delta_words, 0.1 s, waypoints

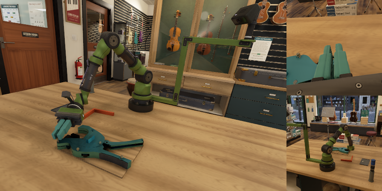R -277 327 455, -3 28 -96, -100 0 3, 8. Camera 388, 3 31 95, 100 -9 0

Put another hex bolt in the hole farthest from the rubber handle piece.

R up 1 away 1 open 8
